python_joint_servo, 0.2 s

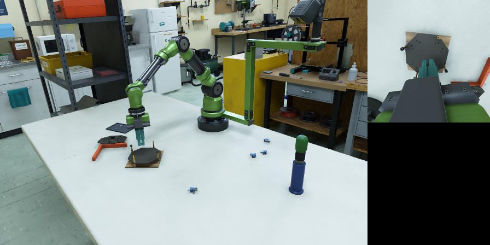R joints 4 33 8 92 -17 61 -75, 470 36 86, 4 8 -100, 88 -47 0, 5. Camera 946 965 590, -56 -73 -38, -77 63 -6
arm.servo_j([0.064, 0.584, 0.143, 1.610, -0.289, 1.061, -1.312])
arm.gripper.move(0.005)

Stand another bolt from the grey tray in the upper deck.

arm.servo_j([0.093, 0.576, 0.079, 1.588, -0.247, 1.082, -1.163])
